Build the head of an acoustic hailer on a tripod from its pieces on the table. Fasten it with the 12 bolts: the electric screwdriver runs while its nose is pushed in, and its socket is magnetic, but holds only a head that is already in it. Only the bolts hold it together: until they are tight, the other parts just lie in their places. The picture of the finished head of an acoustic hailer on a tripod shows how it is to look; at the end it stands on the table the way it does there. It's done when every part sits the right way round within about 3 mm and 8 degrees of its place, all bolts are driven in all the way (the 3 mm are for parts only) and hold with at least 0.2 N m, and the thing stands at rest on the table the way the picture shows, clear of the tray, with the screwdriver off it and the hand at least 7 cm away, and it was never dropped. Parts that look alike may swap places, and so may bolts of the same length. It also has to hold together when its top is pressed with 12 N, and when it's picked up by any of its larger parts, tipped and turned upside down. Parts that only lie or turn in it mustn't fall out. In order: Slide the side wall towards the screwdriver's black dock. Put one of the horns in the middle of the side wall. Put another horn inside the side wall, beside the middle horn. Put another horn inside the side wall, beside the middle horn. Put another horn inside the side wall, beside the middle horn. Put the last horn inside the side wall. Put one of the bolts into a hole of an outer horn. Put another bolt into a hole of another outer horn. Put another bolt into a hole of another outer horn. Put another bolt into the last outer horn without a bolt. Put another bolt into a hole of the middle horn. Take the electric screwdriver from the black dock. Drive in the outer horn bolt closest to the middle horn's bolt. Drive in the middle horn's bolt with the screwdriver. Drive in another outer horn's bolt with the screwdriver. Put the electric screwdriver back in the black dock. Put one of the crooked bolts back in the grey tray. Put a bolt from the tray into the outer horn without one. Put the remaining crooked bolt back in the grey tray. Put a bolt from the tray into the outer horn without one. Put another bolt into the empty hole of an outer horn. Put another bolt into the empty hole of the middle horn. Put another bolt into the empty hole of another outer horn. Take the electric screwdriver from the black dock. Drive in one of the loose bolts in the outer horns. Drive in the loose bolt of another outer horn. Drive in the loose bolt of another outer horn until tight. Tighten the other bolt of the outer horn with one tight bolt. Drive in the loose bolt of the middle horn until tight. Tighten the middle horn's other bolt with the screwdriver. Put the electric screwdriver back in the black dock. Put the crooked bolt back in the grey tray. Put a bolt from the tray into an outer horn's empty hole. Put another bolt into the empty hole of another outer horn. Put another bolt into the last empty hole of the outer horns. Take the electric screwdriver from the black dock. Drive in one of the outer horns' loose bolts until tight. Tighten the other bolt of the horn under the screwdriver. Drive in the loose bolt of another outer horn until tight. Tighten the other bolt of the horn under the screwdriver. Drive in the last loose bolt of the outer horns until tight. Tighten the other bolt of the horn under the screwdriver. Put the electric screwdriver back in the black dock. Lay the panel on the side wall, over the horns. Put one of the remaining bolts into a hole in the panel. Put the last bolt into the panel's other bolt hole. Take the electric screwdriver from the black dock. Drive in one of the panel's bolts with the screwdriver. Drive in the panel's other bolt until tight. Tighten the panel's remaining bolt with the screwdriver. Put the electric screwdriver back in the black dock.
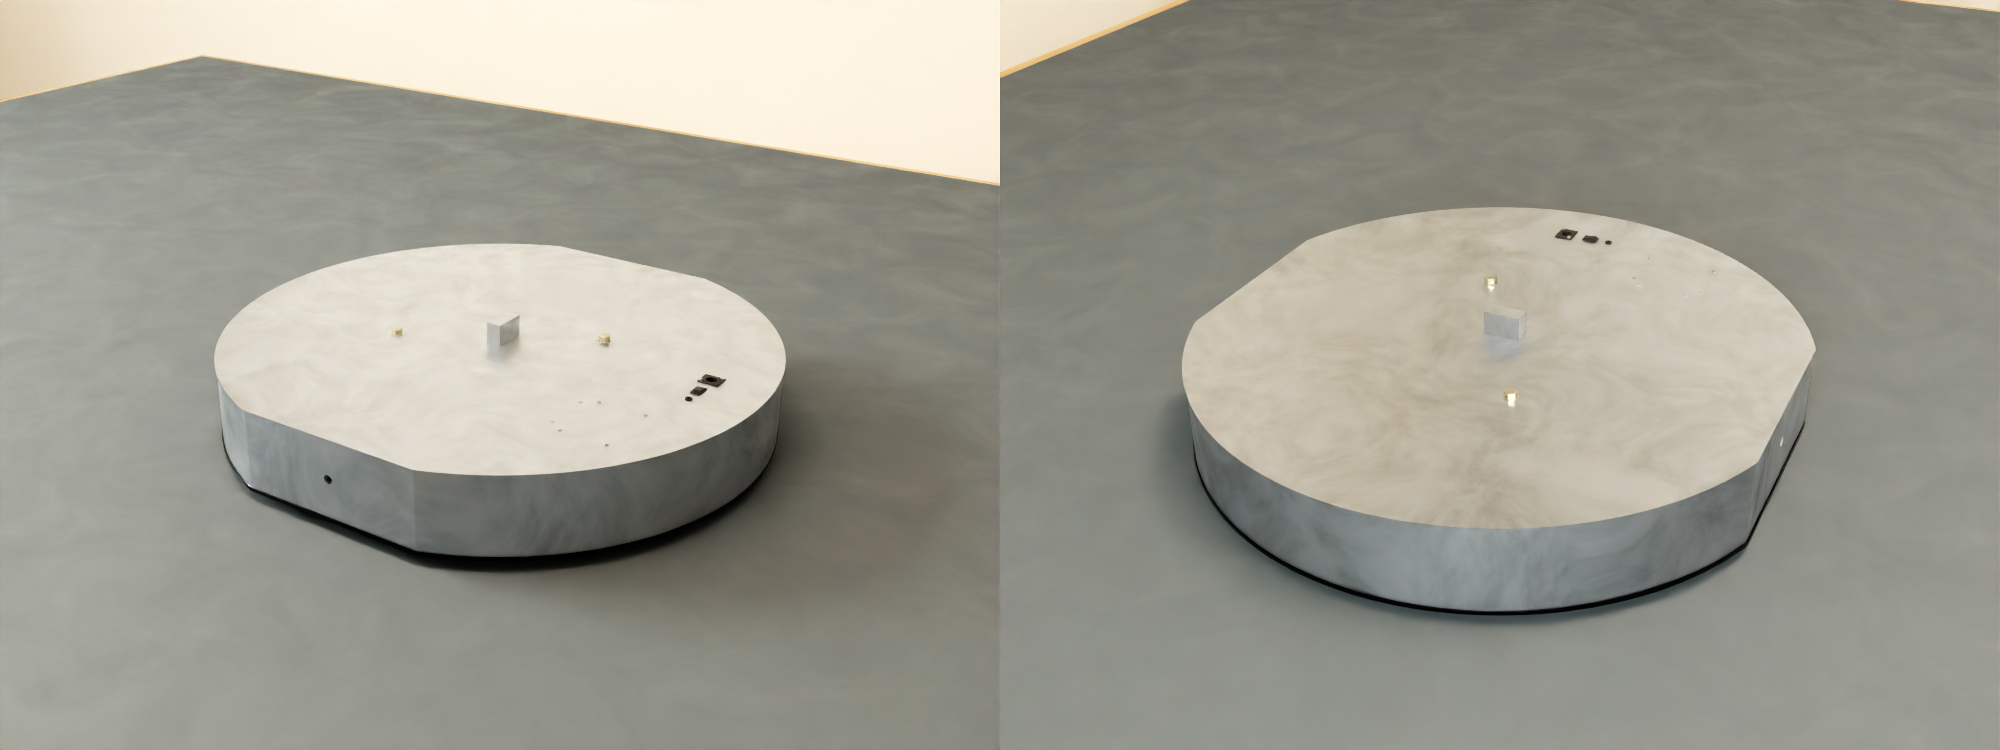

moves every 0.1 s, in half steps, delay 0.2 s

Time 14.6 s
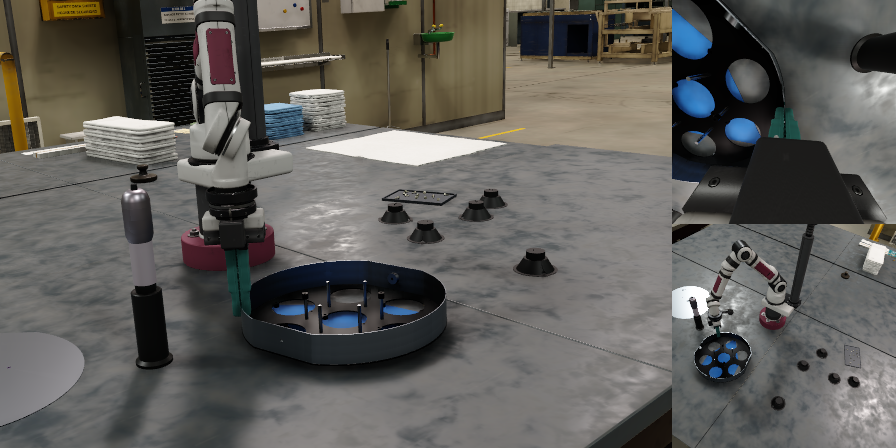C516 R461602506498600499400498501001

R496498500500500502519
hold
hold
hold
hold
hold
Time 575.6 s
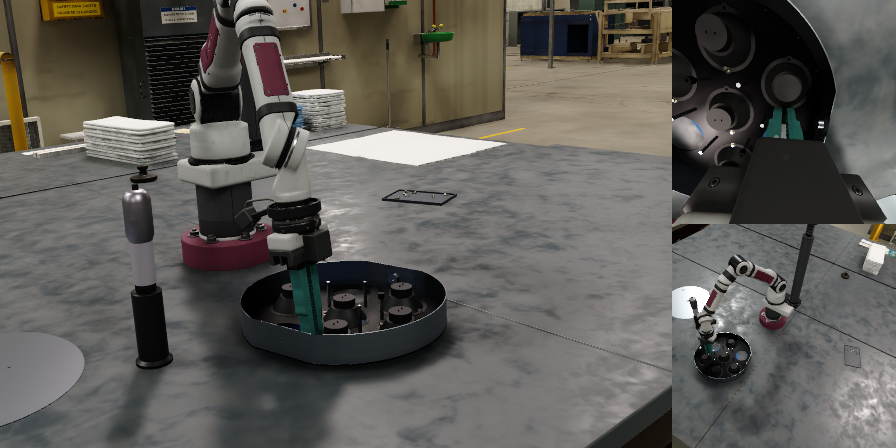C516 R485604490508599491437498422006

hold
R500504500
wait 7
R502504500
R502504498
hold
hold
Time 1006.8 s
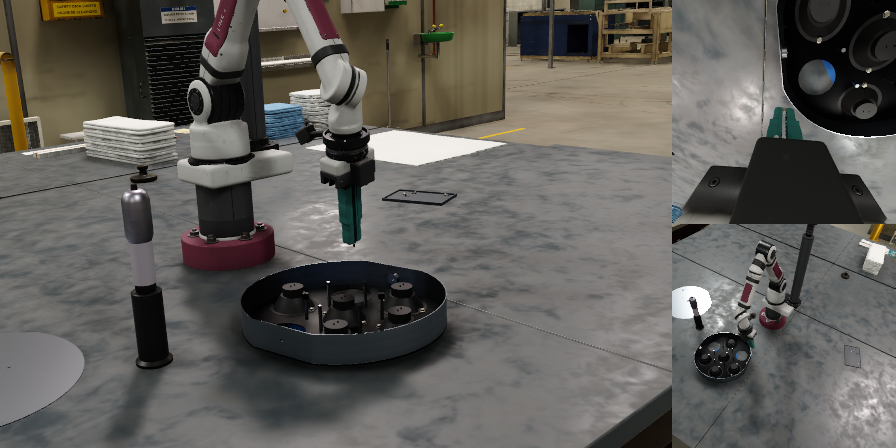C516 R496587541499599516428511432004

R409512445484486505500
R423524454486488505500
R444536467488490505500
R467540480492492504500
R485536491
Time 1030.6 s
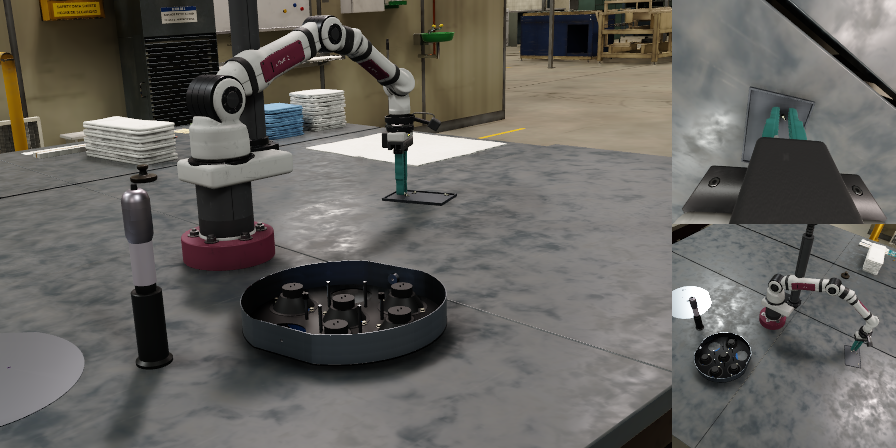C516 R534607692500600502538498593012

hold
hold
R500500500500498500495
hold
R500500500500500500496
R500500498500500500497
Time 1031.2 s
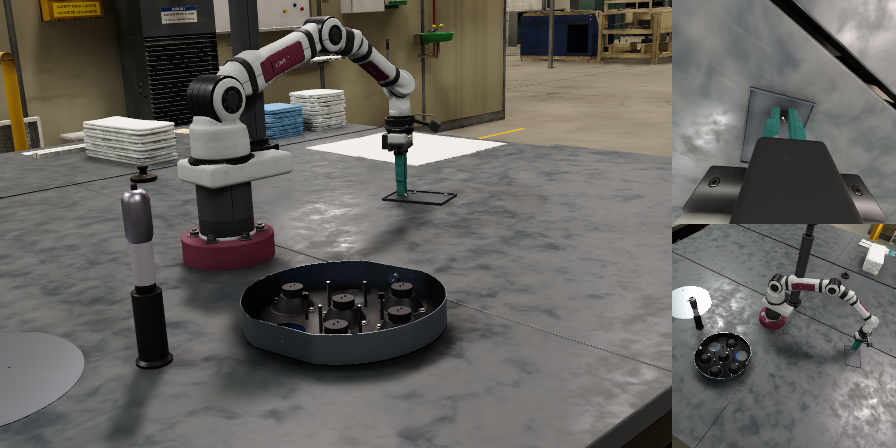C516 R534607692500600502537498593006

hold
R500500500
hold
R500500500500500500504
hold
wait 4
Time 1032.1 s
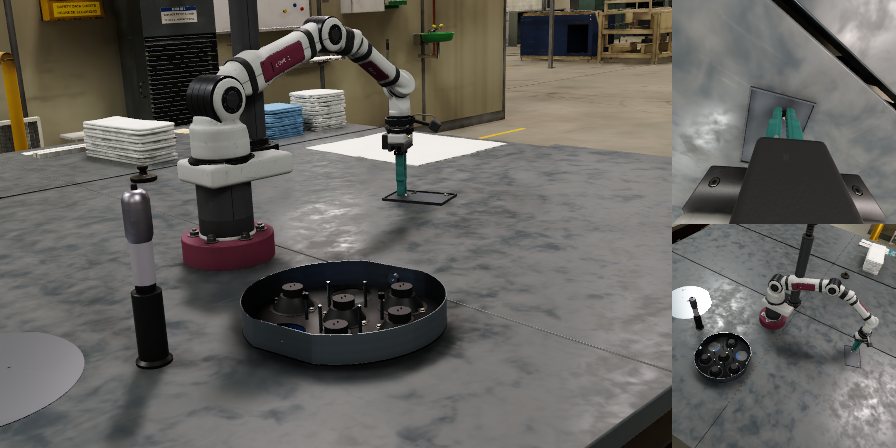C516 R534607692500600502537498593006

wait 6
R500498500500502500500
R500488502500504500500
R502478504500508500500
R503482512500518500500
R501494518500526500500
R501506516500524500500
R500512508500516500500
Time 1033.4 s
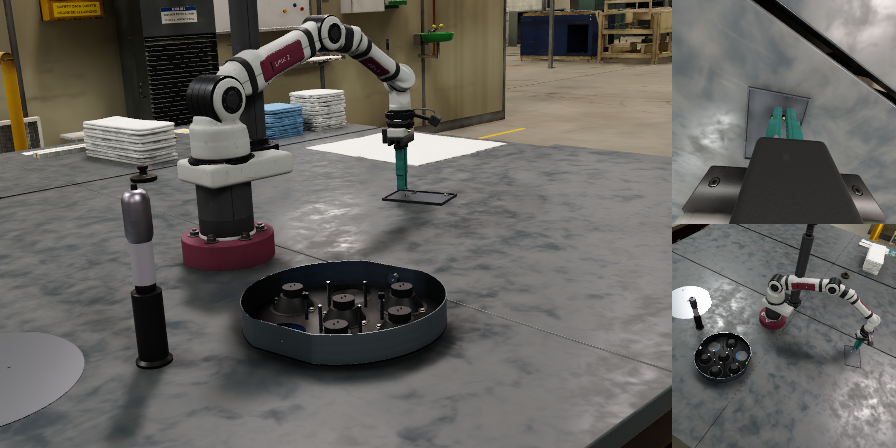C516 R534604694500600502548498588006

R500514502500508500500
R500514500
hold
hold
hold
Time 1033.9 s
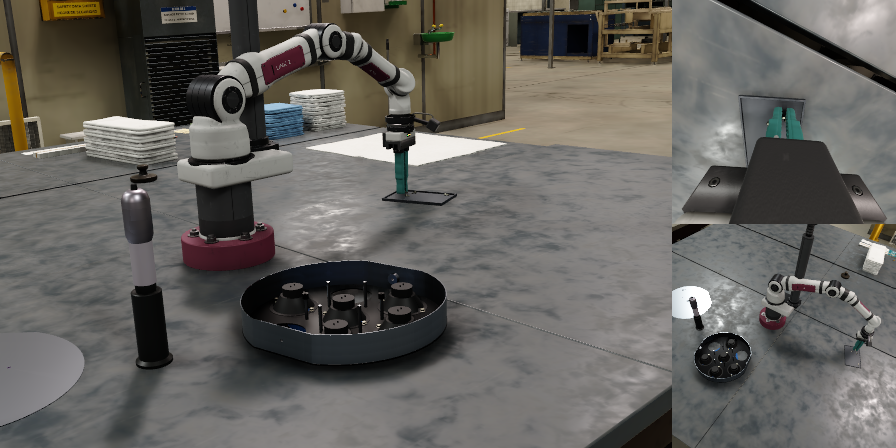C516 R534607695500600502554498584006

hold
hold
R500500500500500500514
R500500500500500500507
hold
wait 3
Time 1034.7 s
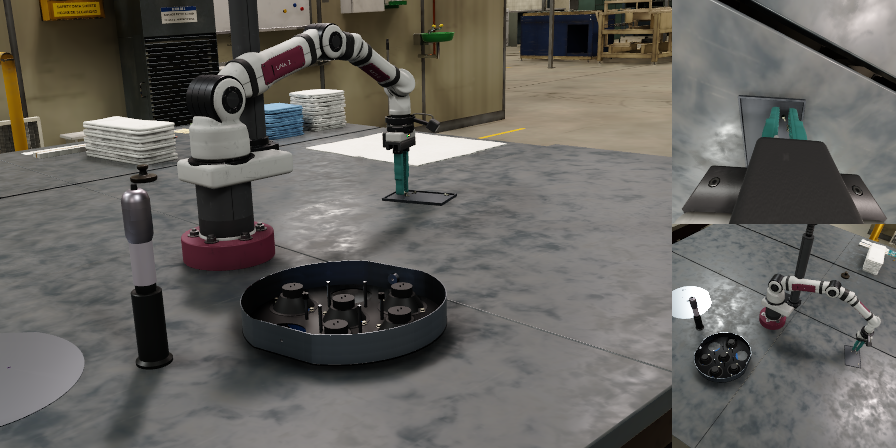C516 R534607695500600502554498584013

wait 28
R500498500500498498500
R502488500497494490500
R504480500493490478500
R506480496488480463500
R506484496483472451500
R502488496479466447500
R500492498475464447503
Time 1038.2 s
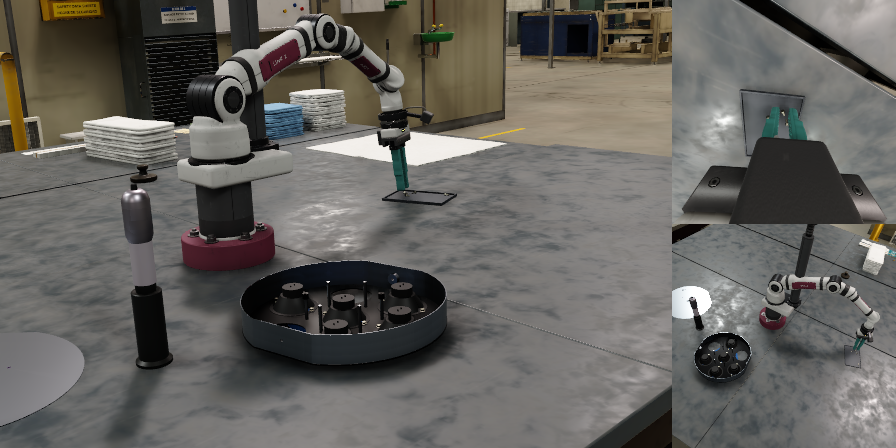C516 R535603695520598497544494589013

R500496498475466447500
R500498500475468445500
R502498500478474441495
R502500500484482439500
R502502502494492440500
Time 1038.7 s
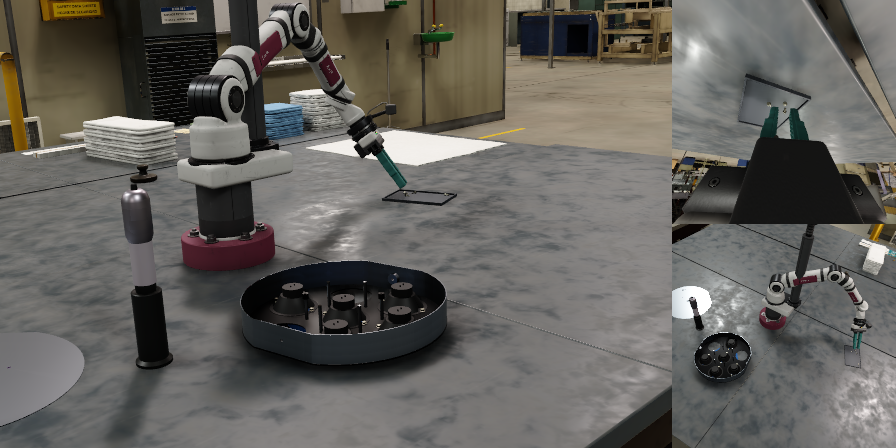C516 R535601695563577491514500599016

R502502502501500446500
R502504502505504458500
R502506500506504472500
R502504498503502486500
hold
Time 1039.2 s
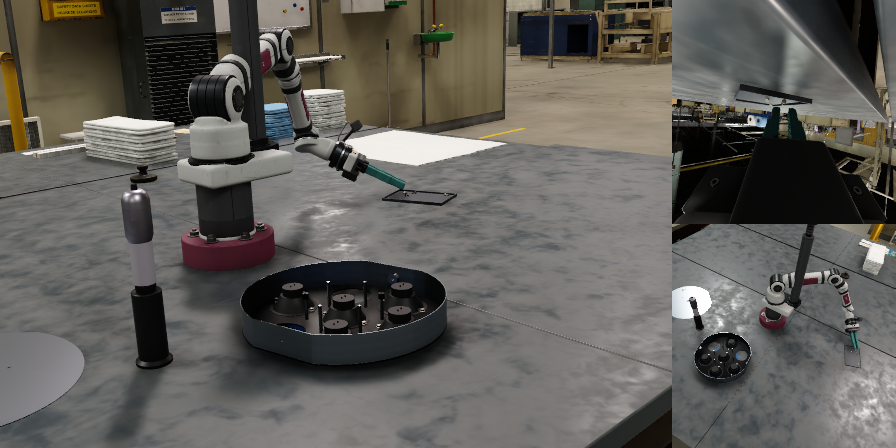C516 R535602695590542492510497599011

hold
hold
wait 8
R500504500
R500510500
R500510498
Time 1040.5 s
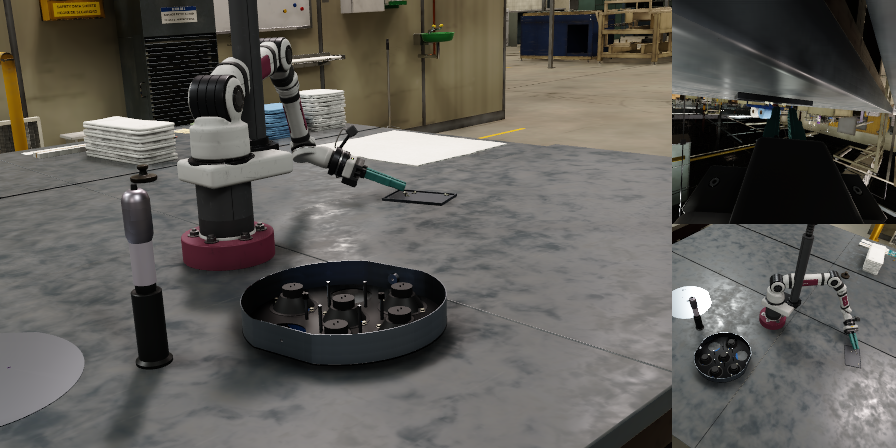C516 R535602695592538492511497599011

R500506498
hold
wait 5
R500502500
hold
R500502500
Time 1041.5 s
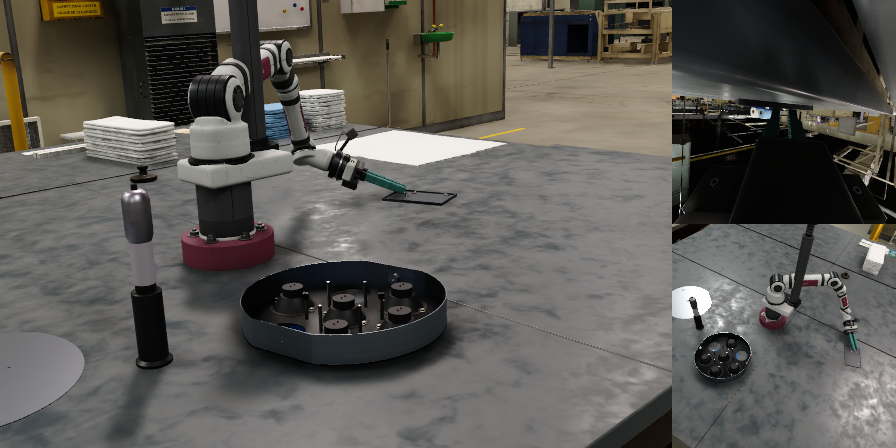C516 R535604695592538492511497599011

R500502500
hold
R500502500
R500502500
hold
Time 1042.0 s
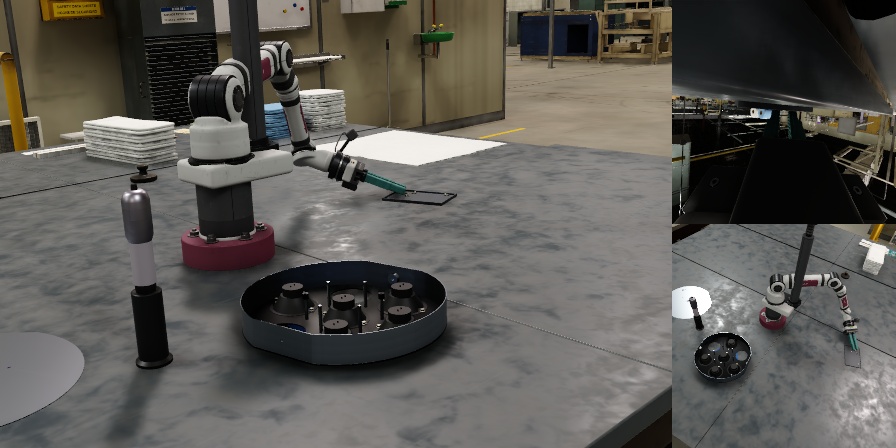C516 R535604695592538492511497599011

hold
hold
hold
hold
hold
hold
hold
hold
hold
hold
hold
R502502500
hold
R502500500
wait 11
R500500500500500500496
hold
R500500500500500500497
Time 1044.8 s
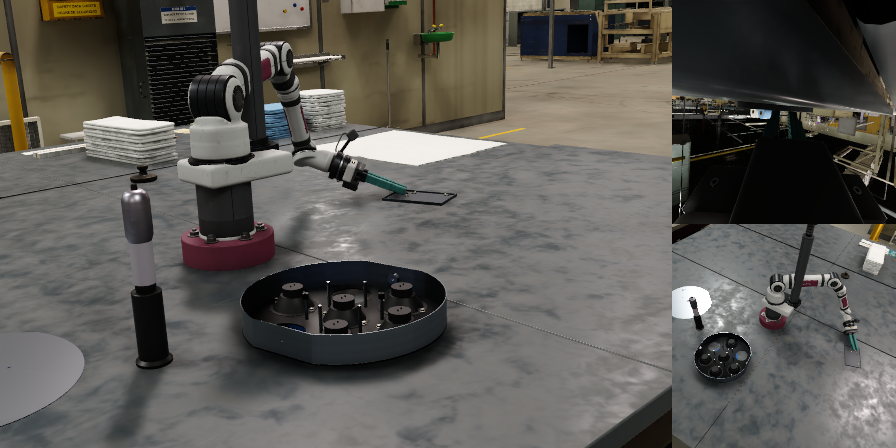C516 R535604695592538492511497599010

R500500500500500500497
hold
hold
hold
hold
hold
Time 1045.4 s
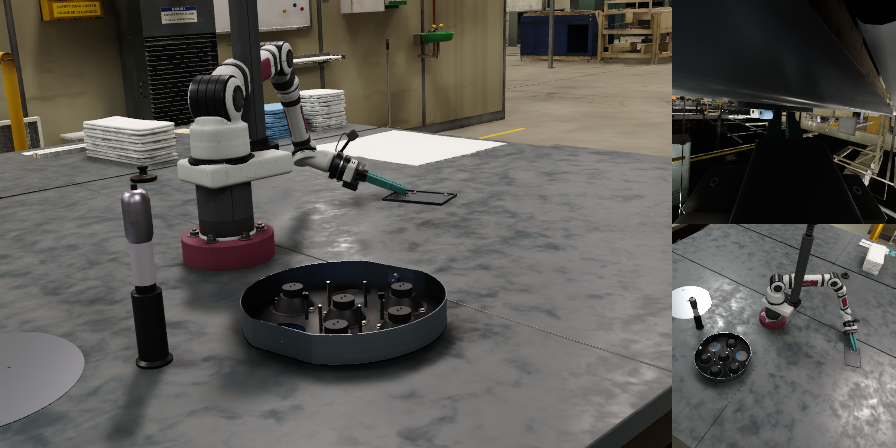C516 R535604695592538492511497599006

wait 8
R500492498
R502474498504504500500
R501458484512512501500
R501450454526528504500
R501456424538540506500
R502468406546550505500
R502480396548554505500
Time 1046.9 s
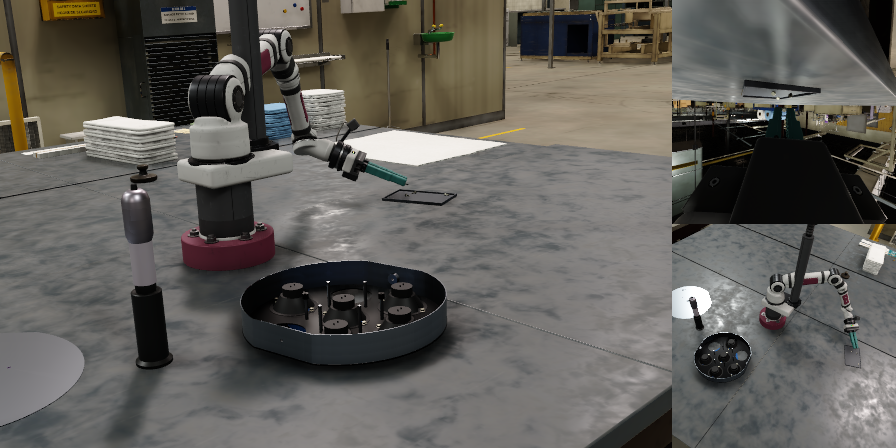C516 R535596688590542485523484596006

R500490394548556503500
R500496396546558499500
R498498398544560495500
R498498400542562492500
R498500402541562490500
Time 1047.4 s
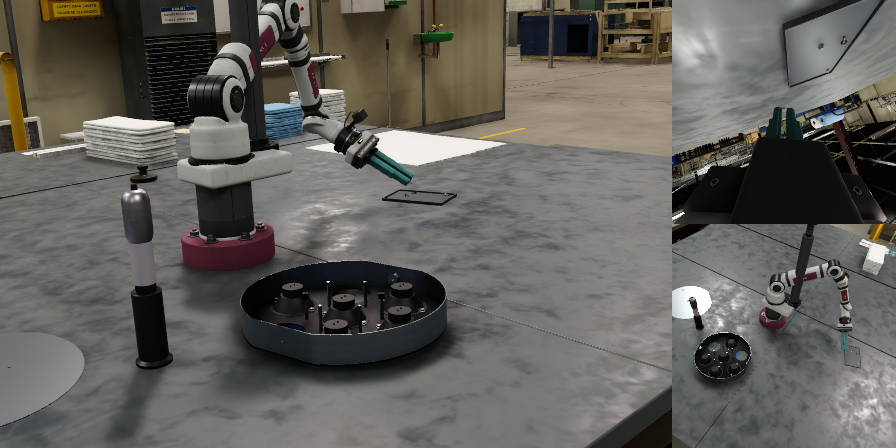C516 R535593663577554467561450562006

R498500404541562488500
R498498406539560486500
R498498406537562484500
R496498406535562484500
R495498410533564482500
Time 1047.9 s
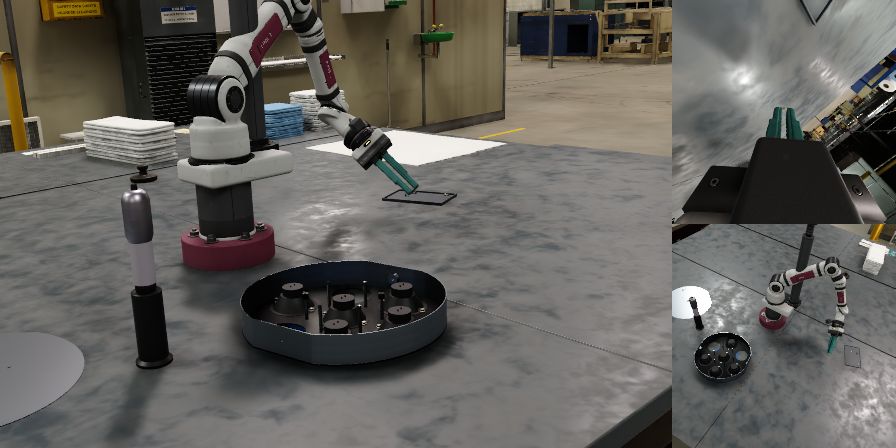C516 R534593639562562452572430503006

R495496412533564480500
R495498416531564478500
R493498418529564478500
R491498420527564476500
R489496418525564476500
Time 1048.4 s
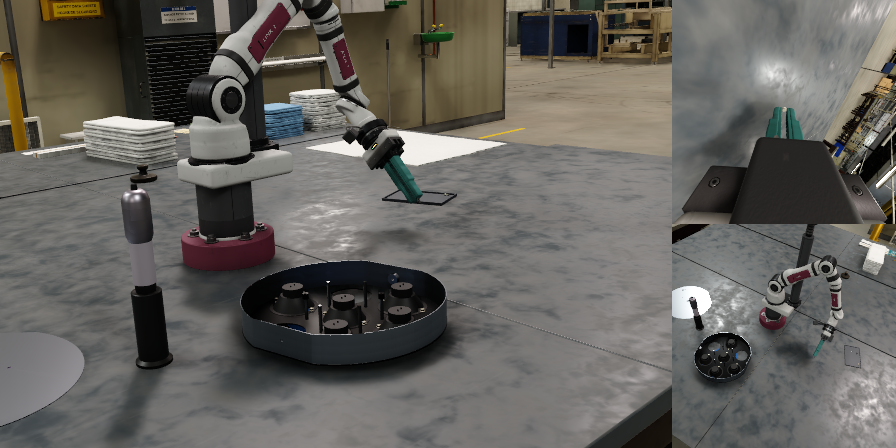C516 R533593617544569442545428447006

R487496419523564475500
R487498421523564475500
R485498423521566475500
R485496421519566475500
R485496421516566473500
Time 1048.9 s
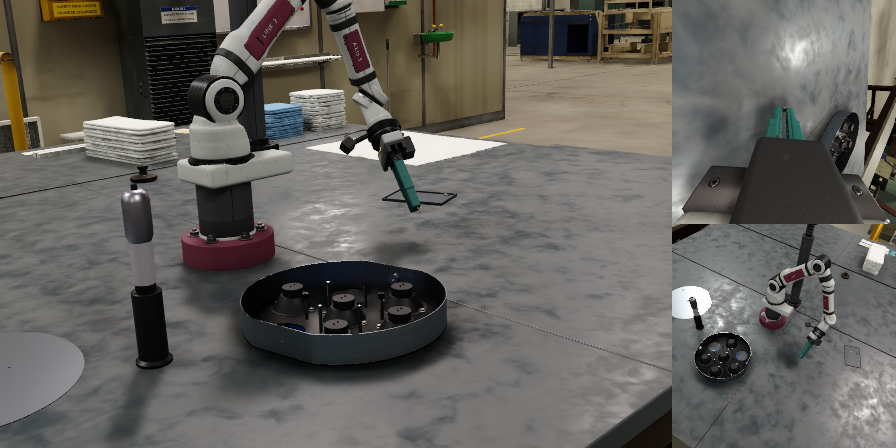C516 R530592598526575439492439421006

R485496421516566473500
R485496421514566473500
R485494423512566473500
R486494425513568475500
R488496425511568475500
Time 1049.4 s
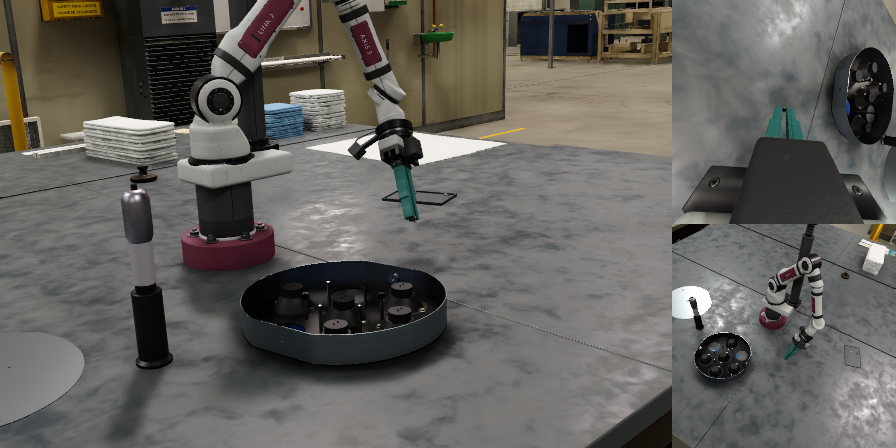C516 R527591578508581442436460435006

R485498423509568475500
R483498423509568475500
R484498425507568476500
R484498425505568476500
R481498423505568478500
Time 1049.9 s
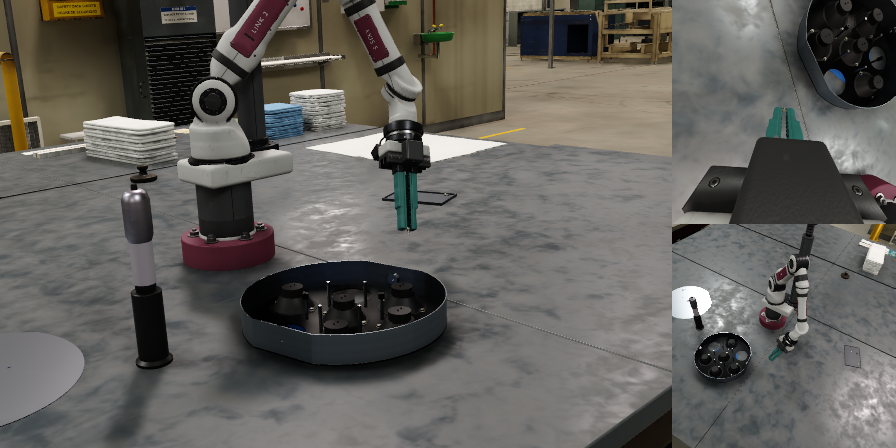C516 R524590558493587450403482482006

R481496423505568478500
R479496423505570478500
R481496421503570480500
R481496421503570482500
R479496421503570482500
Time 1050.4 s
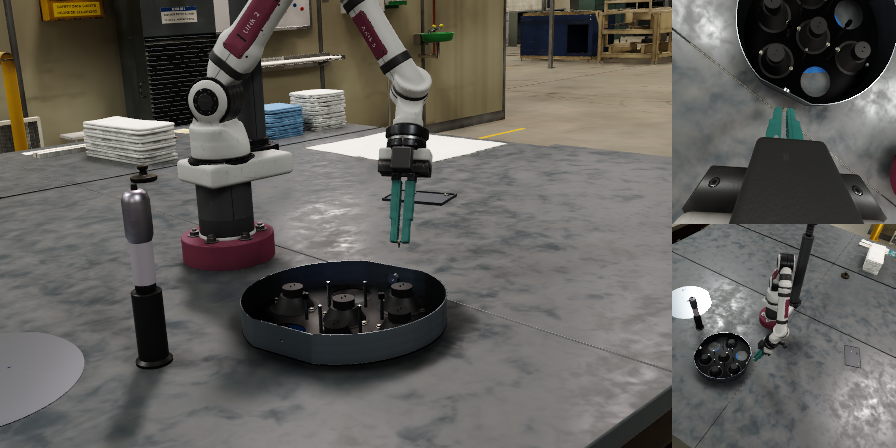C516 R520589538484591463409501542006

R477496419501570482500
R475498419501570484500
R475498419503570486500
R475496417503570486500
R475496415503570486500
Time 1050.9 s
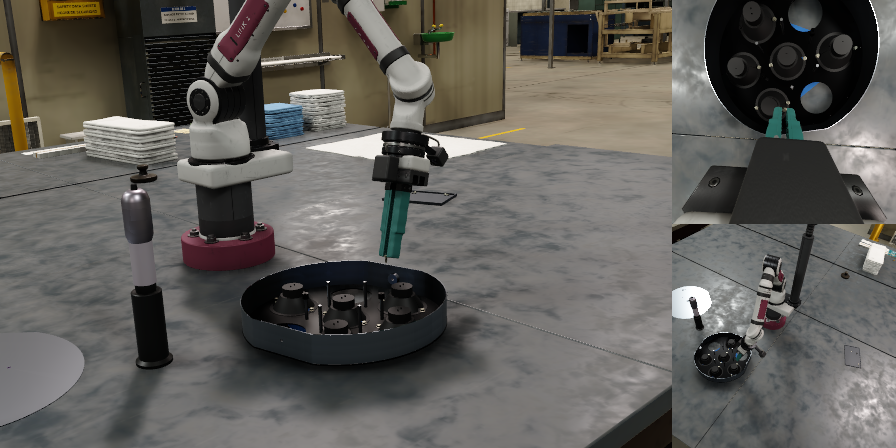C516 R513588515479596480457510590006

R473496413503570486500
R473498411503570488500
R471502410503570490500
R471508410505568490500
R475516415506562492500
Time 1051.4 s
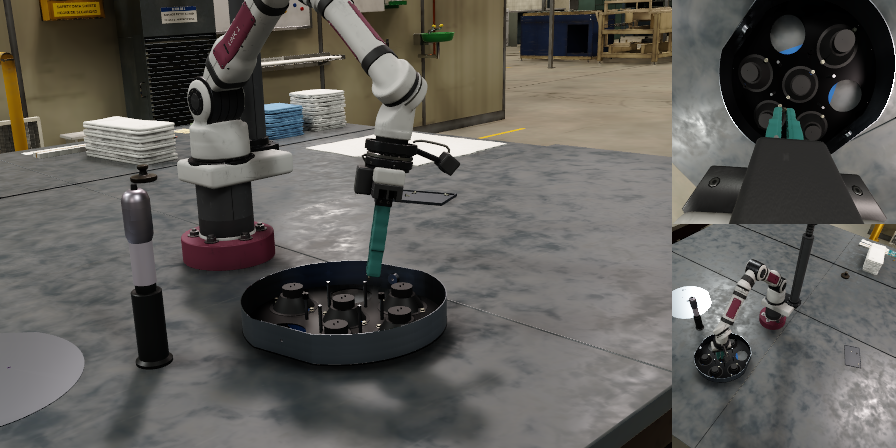C516 R506587495482598495513507599006

R480524429506556494500
R487534449504546494500
R494538468502532494500
R499536486500516498500
R502526494
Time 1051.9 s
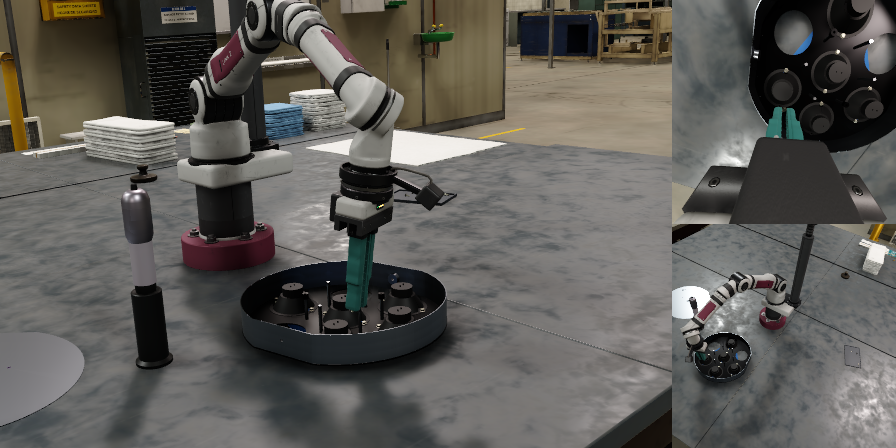C516 R500593477490599508559499581006

R502514498
R500504500500500498500
hold
R500500500
hold
